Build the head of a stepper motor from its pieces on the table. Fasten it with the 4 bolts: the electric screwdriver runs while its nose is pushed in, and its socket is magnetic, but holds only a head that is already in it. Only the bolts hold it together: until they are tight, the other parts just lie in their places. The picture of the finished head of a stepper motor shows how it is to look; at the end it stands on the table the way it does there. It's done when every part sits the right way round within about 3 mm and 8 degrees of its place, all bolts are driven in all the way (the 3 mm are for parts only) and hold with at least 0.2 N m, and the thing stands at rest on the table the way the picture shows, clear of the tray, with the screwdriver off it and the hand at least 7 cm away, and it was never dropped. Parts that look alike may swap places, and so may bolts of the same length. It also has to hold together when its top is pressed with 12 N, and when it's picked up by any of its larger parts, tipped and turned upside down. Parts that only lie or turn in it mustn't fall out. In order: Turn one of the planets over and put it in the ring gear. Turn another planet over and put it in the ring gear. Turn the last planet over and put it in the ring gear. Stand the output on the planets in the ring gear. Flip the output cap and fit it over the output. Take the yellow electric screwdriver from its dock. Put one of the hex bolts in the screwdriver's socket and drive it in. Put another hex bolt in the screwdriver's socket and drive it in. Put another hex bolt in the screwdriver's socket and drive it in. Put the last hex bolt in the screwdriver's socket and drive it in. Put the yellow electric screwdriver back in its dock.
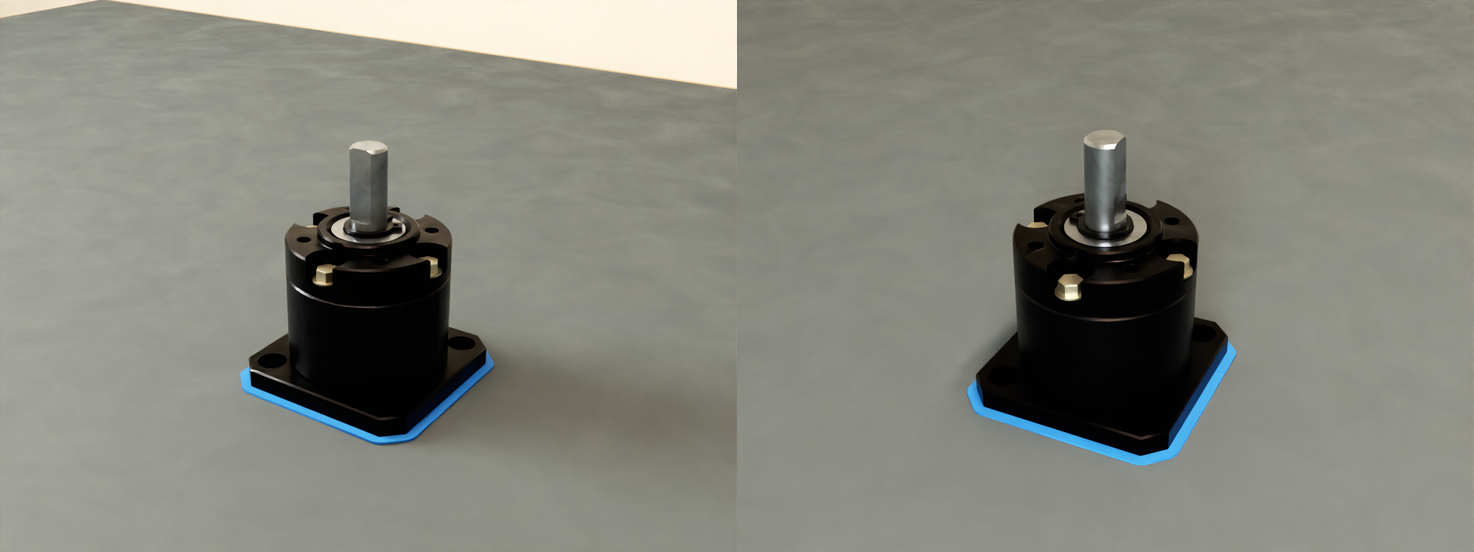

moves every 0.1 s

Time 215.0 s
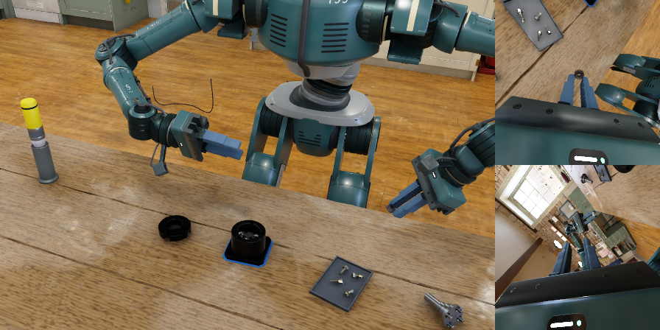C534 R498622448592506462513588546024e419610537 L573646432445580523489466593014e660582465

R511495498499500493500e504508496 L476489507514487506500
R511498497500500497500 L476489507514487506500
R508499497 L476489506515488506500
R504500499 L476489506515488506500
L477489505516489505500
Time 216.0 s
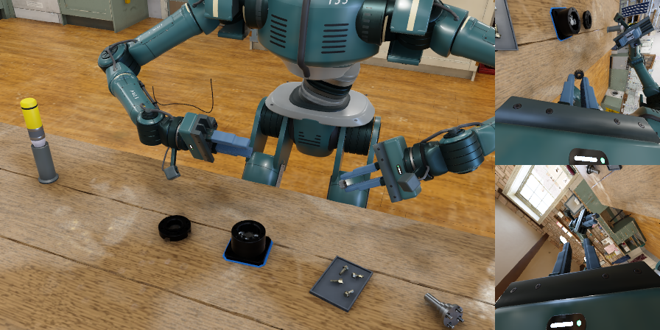C534 R503621447593500462519587546024e421612535 L548635439420551532468419549014e654588458

L478489506518492504500
L477487506518492504500
L477488506518493504500
L477488506518494504500
L477489506519494504500
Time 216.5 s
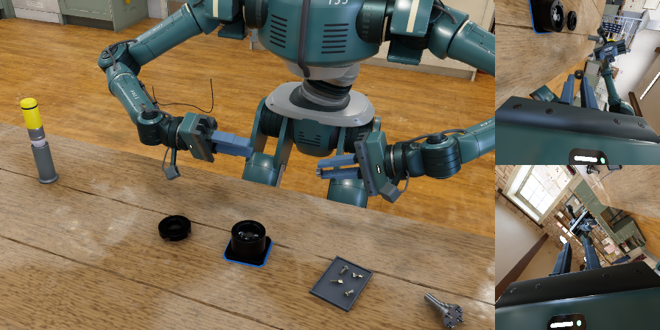C534 R503621447593500462519587546024e421612535 L537630442414536535469407519014e650593454

L477488506519495504500
L477488505519495504500
L477489505519496504500
L477489505519496504500
L478489506519497503500
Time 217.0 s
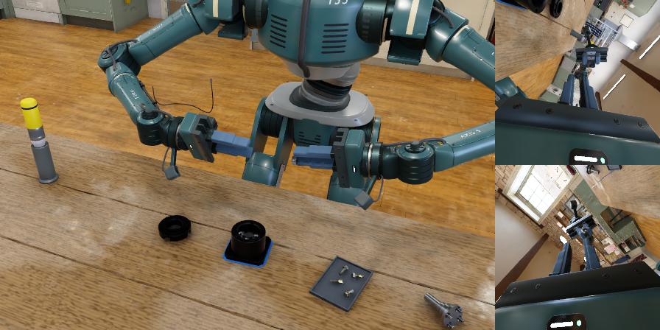C534 R503621447593500462519587546024e421612535 L524623445408515537477405480014e643600450

L479489506519498503500
L478490506517499503500
L479492507513499503500
L480494508509499502500
L484496507505500501500
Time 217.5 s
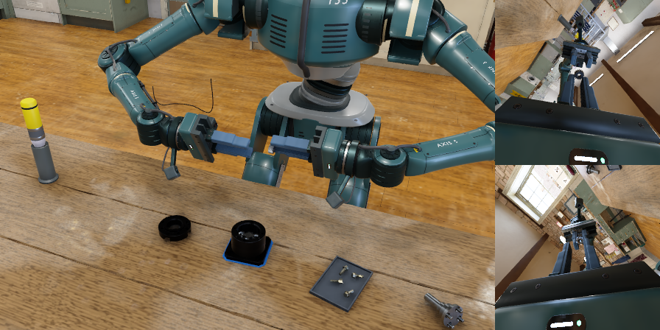C534 R503621447593500462519587546024e421612535 L513618449407501537482413455014e635606447

L489498505502500500500
hold
hold
L500500500
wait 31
R501500499
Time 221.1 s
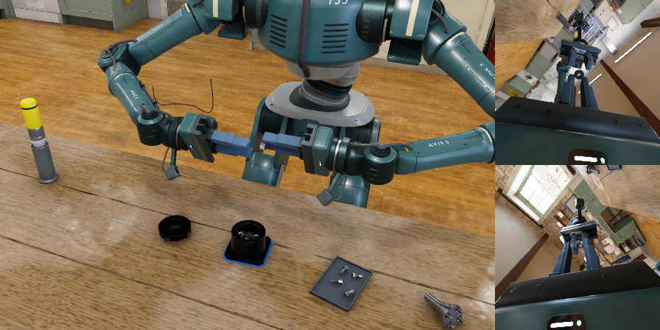C534 R503621447593500462519587546024e421612535 L510618450407500537482414453014e633607446

R504501498
R507501497499500499500
R510500496
R510500496
R509500497
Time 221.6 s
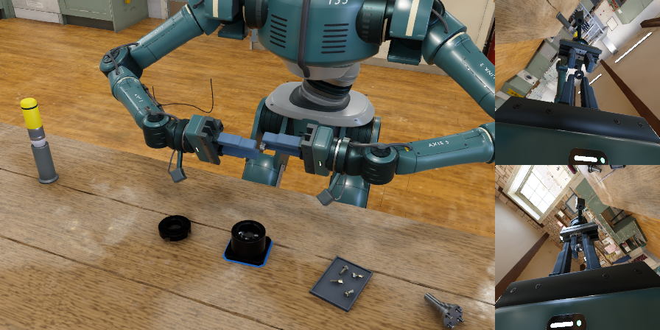C534 R506621445593499462520587545024e422614533 L510618450407500537482414453014e633607446

R506500498
R504500499
hold
hold
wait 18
R500500500500500500484
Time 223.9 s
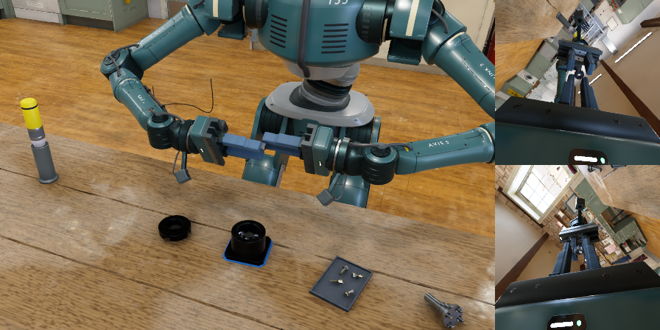C534 R508621445593499462520587545024e423615532 L510618450407500537482414453014e633607446

hold
hold
hold
R500500500
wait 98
L500500500500500501514
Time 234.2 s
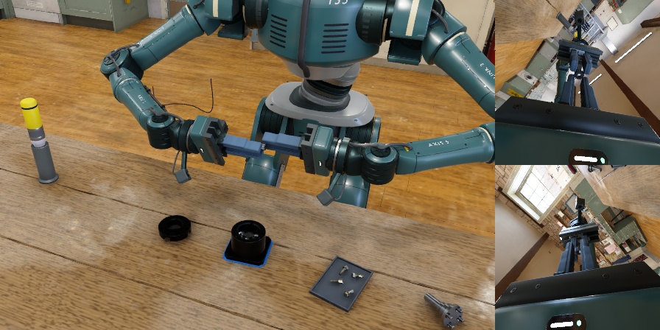C534 R508621445593499462520587545013e423615532 L510618450407500537482413453014e633607446

L500500500500500500511
hold
hold
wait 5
R498500501 L502500499
R496500502 L505500498
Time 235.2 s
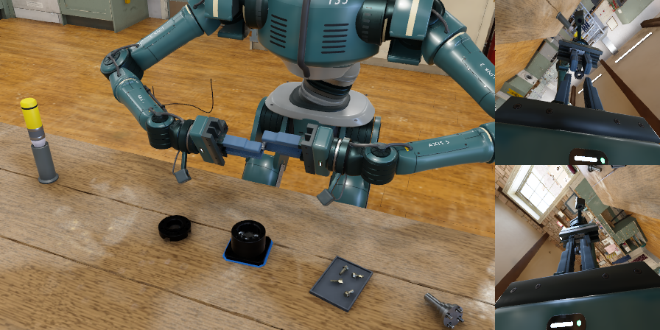C534 R508621445593499462520587545013e423614532 L510618450407500537481414453025e633607446

R492500504500500501500 L511501495
R488501505500500502500 L517502492499500498522
R487504503500500506500 L521505487498499494500
R489507501500499510500 L524508484497498491500
R494510498500499514500 L525512481496497487500
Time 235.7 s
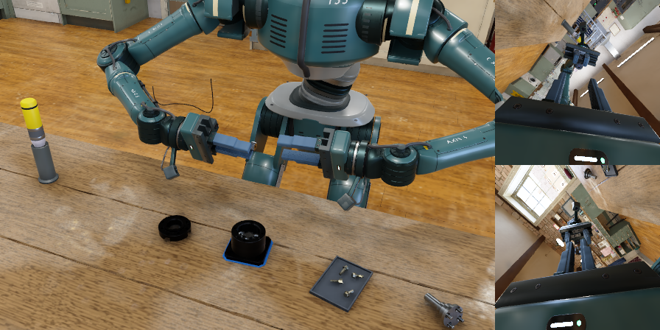C534 R503622446593506462513588545013e420611534 L519620445407507535476414455047e640601448

R498512494500499518500 L526516479494497483500
R501513492501499519500 L526516478493497482500
R502514492501499520500e495473480 L526517477493497482500
R502514493501498520500 L526517476493497481500
R501513492501497520500 L526517476493496481500
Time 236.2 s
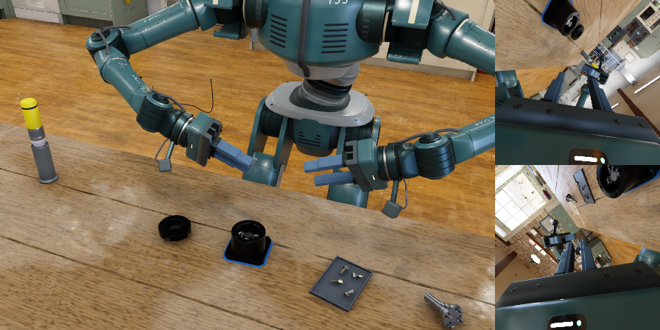C534 R503629443587534464485588546013e417599526 L531627435411537528454419462047e646589450

R500513492501497520500 L526516477493496481500
R501512492501497520500 L528515477494496481500e504482501
R501511493501496520500 L528515477494496482500
R501512493502495520500 L528515477493496482500
R500512494502495520500 L528516476493496481500
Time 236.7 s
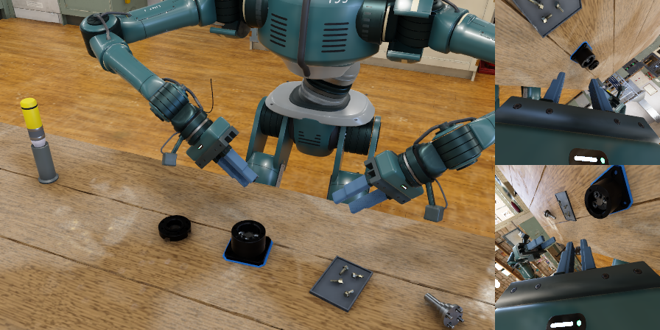C534 R503636439570566472449574545013e420587513 L547636421429569515430436467047e648581450

R499512494503495519500 L529515476493496481500
R499512494503495519500 L529516476493496481500
R499512494503495519500 L528515476493496482500
R499512493503494519500e520481472 L528515476493496481500
R499511493504494518500 L529513476493496481500
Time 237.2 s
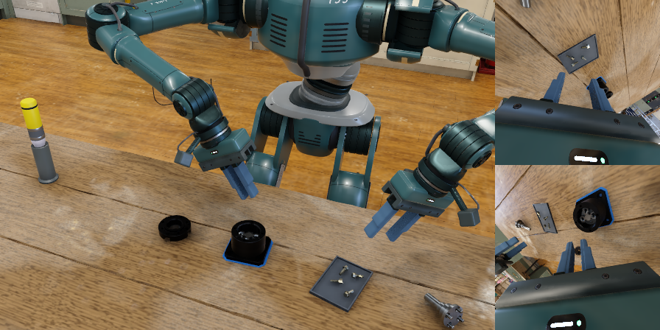C534 R503642436546587481423549542013e428577499 L562644409456590501415459468047e647578449

R500511493504493519500 L529513476492496481500
R500510493505493519500 L529513476492496482500e492494493
R499510493505493518500 L528513476493496482500
R498510493505493517500 L528513477493496482500
R499512494505494516500 L528515478493496482500
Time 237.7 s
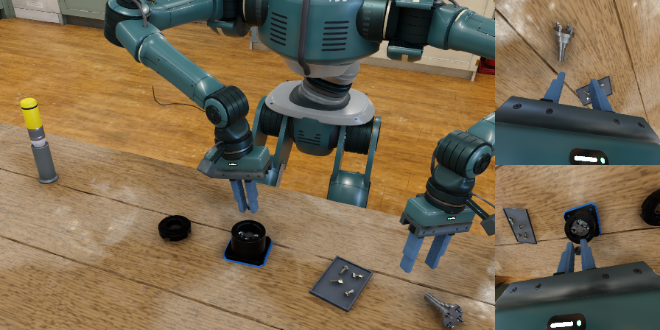C534 R502648432517598493407518533013e442571486 L577651396488598487408484465047e642576445

R500513495505495514500 L526514479493497484500
R500514497504496511500 L521515483495498487500
R499514498502497507500 L514515489496498492500
R500510498 L507513494498499496500
R500506499 L503509498
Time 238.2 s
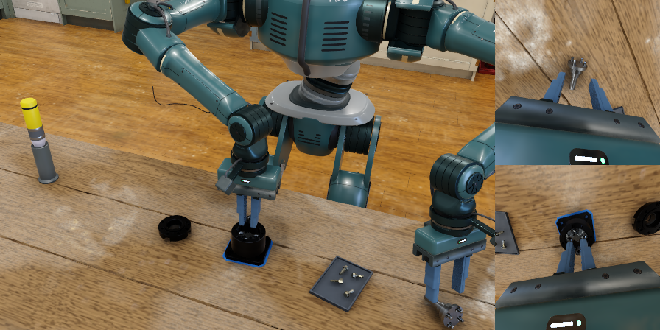C534 R502654430500600499404500528013e452573480 L586658389508597479407499462047e638578442

R500503500500500500500 L500505500
hold
hold
hold
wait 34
R500501500
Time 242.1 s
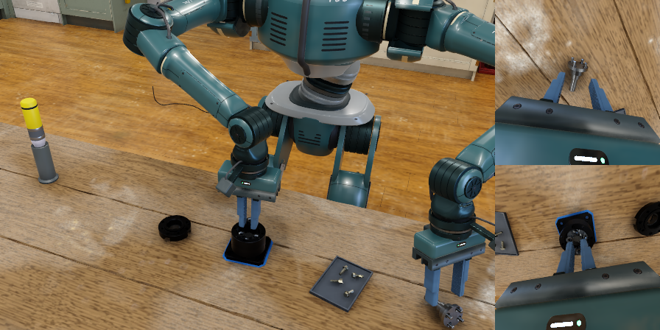C534 R502655430500600499404500528013e452573480 L586660389508597478407499462047e638579442

R500503499
R500506499501500500500
R500508499
R500509500
R500507500
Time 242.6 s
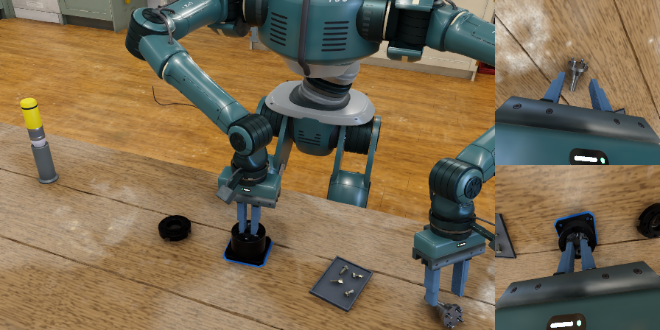C534 R502659430500600500404500528013e453575479 L586660389508597478407499462047e638579442

R500505501
R500504501
R500503501
R500502501
R500503501
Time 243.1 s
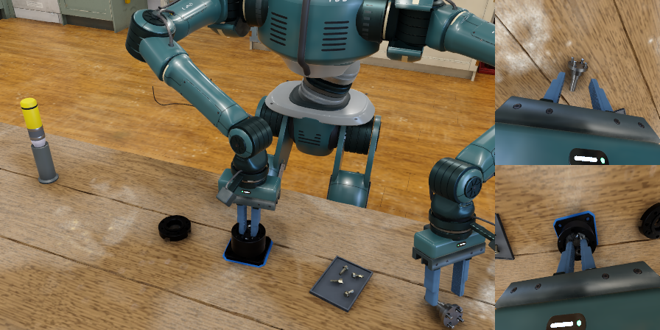C534 R502660430500600500404500528013e453576479 L586660389508597478407499462047e638579442

hold
hold
hold
hold
hold
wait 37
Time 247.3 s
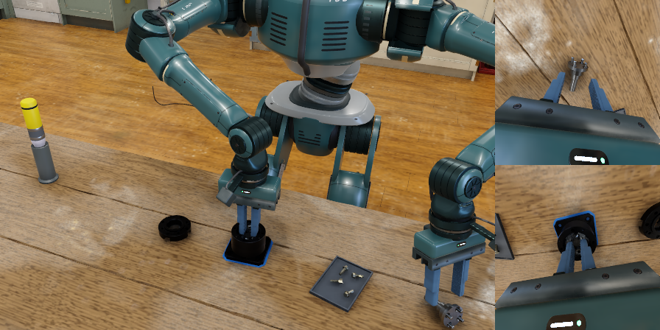C534 R502660430500600500404500528013e453576479 L586660389508597478407499462047e638579442

R500502500501500500500
hold
R501502500502499500500
R501502500502499499500
R501502500502500499500
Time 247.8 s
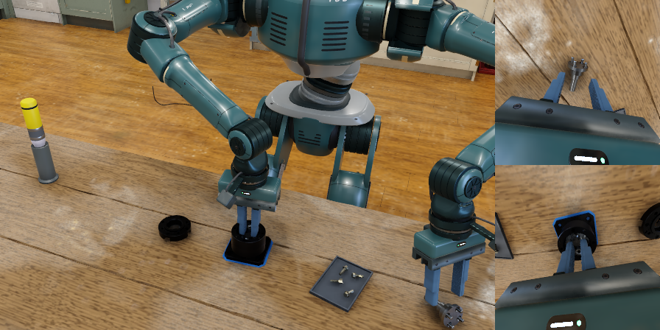C534 R502660430501600503404500527013e454577479 L586660389508597478407499462047e638579442

hold
hold
hold
R500500500
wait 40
R500501500501500500500
hold
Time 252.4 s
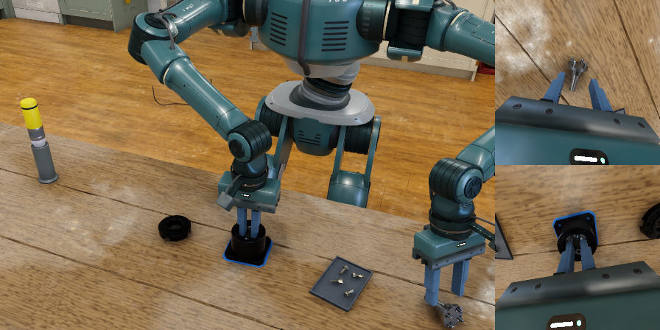C534 R502661430501600504404500528013e454578479 L586660389508597478407499462047e638579442

R500501500501500500500
R500501500501500500500
hold
R500502499500500500514
R500502499500500500504
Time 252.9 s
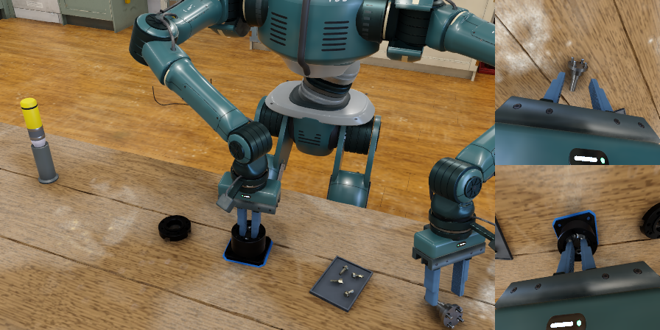C534 R503661430501600505404499527017e455578478 L586660389508597478407499462047e638579442

hold
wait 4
R500501500
R500500500
R500495500
R500490500
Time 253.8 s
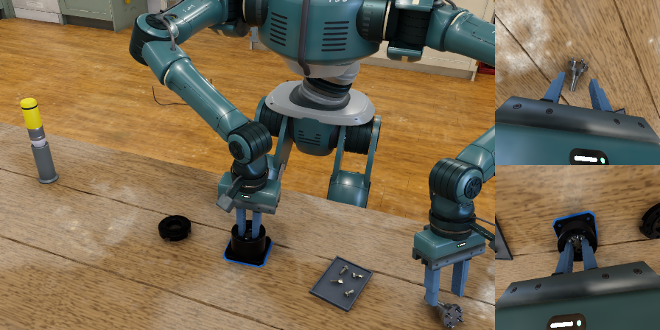C534 R502660430501600505404499527017e455578478 L586660389508597478407499462047e638579442

R500486499
R501485499
R501487500
R500491500
R500495500
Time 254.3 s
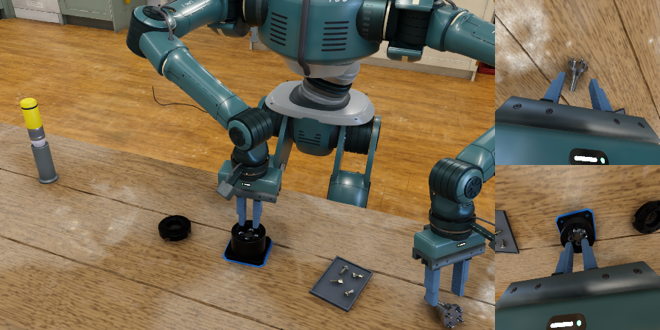C534 R502654430501600505404499527017e454574479 L586660389508597478407499462047e638579442

hold
hold
hold
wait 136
L501502499
L502506498
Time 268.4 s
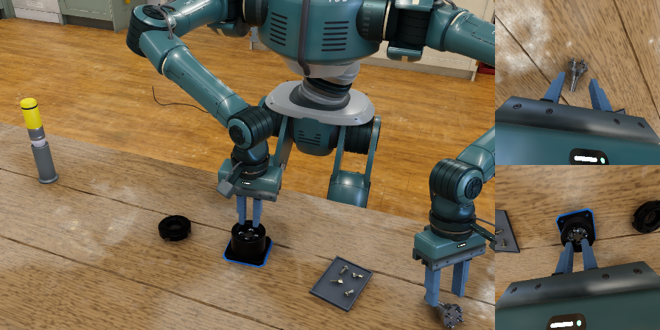C534 R502653430501600505404499527017e454574479 L587660389508597478407499462047e638579442

L502511497
L502514496
L502514496e495502496
Re500500500 L502513498
L502508498
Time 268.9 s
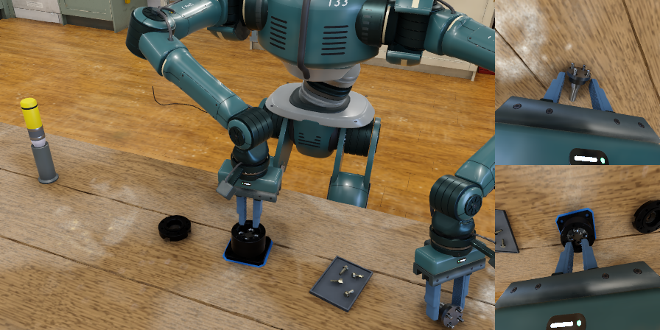C534 R502653430501600505404499528017e453575479 L588667387508597479407499462047e636580440

L501504499
hold
hold
hold
R500500500
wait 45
L500500500500500499474
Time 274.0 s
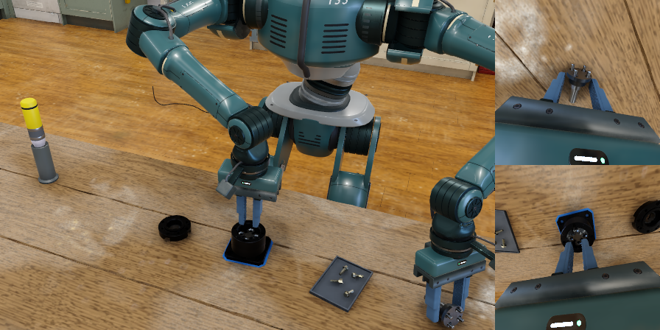C534 R502653430501600505404499527017e454574479 L588668387508597478407499462046e636580440

R500497500
R499493500
R499486500499500498500
R500480502498500495515
R500475507497501491500
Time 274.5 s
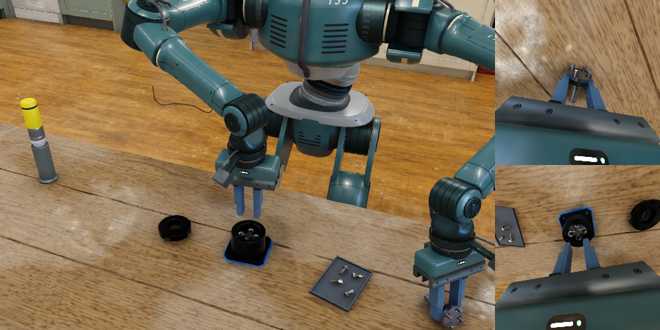C534 R502647430505600503404504527027e451571480 L588668387509597478407500462031e635580440

R500473511495502488500
R500471514493503485500 L500497500
R501470515492503483500 L500493500
R501470515493503482500 L499486500
R500470515493503482500e468500533 L498479501500499501500
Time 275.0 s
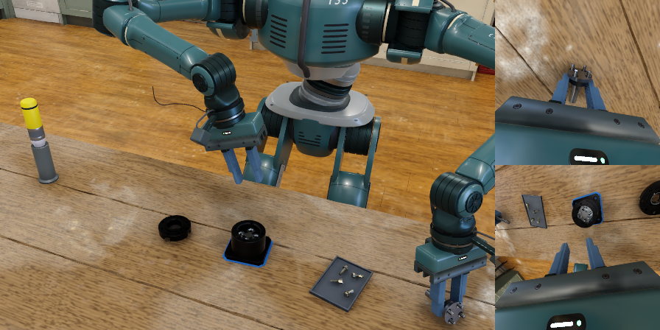C534 R503631438533594490411535530032e433568494 L588664387509597478407500462031e636579440

R500470516493503481500 L492476506503498502500
R500470516492503481500 L484476513506496504500
R500472515493502482500 L473479520510495506500
R499472514494502482500 L463480527513493508500
R499476512495502485500 L459482531515492508500
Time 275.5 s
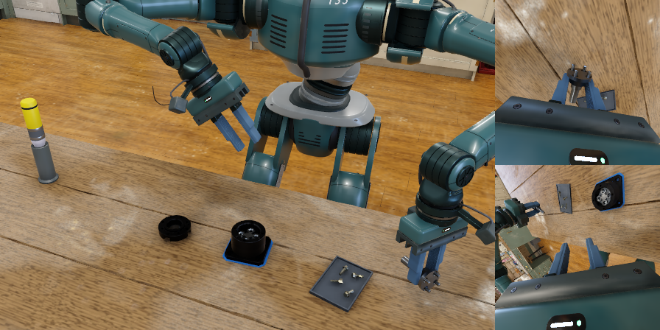C534 R502616445560576476429565528032e419572512 L575653397500600494411497454031e635576440

R499482509496501489500 L460483532516492508500
R500489505498500494500 L460482533517491508500
R500495502499500497500 L460481532517491507500
L459481531517492507500
L459482530517492506500
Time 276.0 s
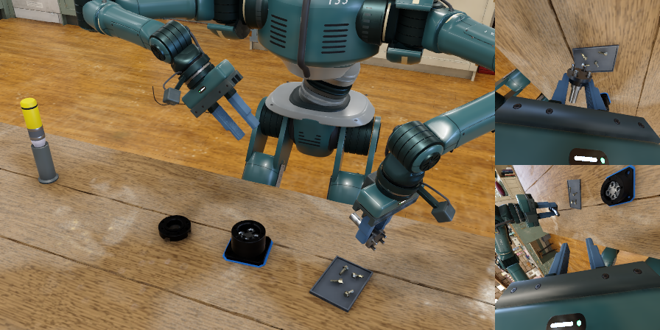C534 R502612447566570473435571526032e416574519 L554643413486596523420502441030e628576436

L459482531517492506500
L458483531517492505500
L457482531518492505500
L459481530518492505500e478503493
L460480531518493504500
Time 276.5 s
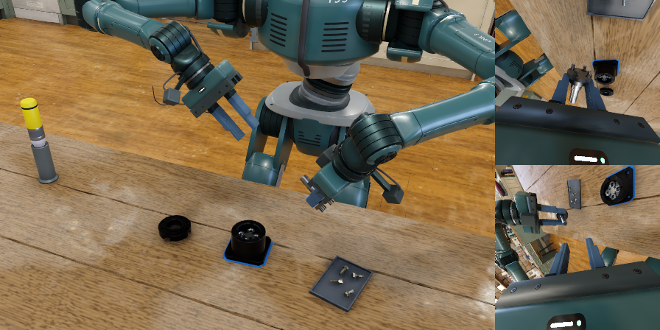C534 R502612447566570473435571526032e416573518 L532634429473583549428516432030e617578431

R501500500 L459480531518493504500
L459482530519494503500
L461480526518494503500
L469483522515495502500
L477487517511496502500
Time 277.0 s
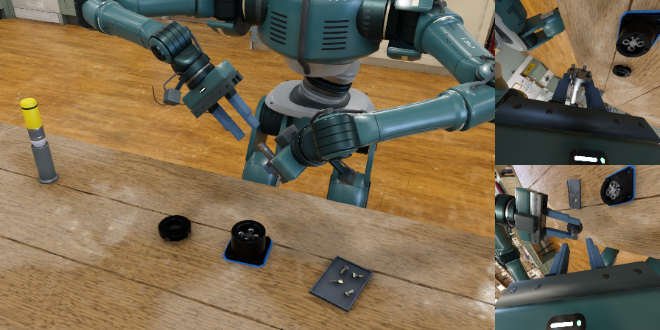C534 R502612447566570473435571526032e416573518 L513624443464564568434534433031e605582429

R500500500 L486493510
L494496505503499501500
L498498501
L500499500
hold
hold
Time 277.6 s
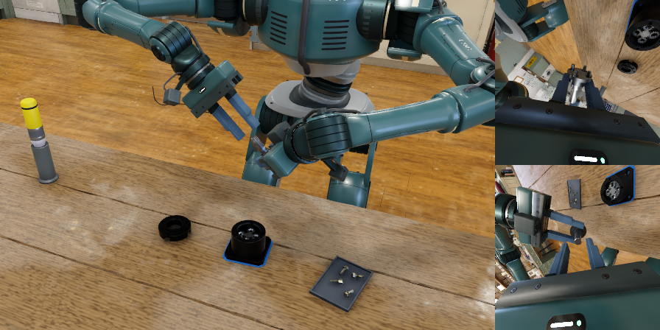C534 R502612447566570473435571526032e416573518 L511623445462561570435536433031e602583429

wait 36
R501501500
R502503499
R505506497
R507509496501500501500
R509510496
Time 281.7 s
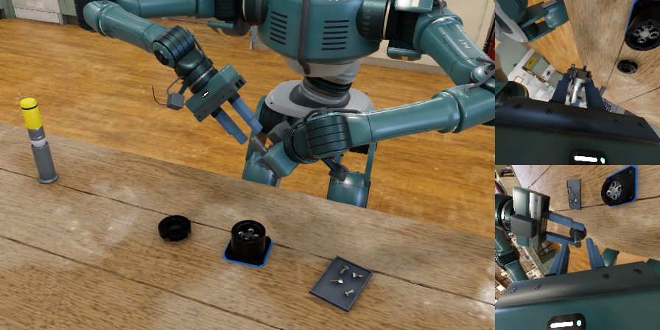C534 R504614446566571474434571526032e417574516 L511623445462561570435536433031e603583429

R510511496
R509510497
R506506498
R503502499
hold
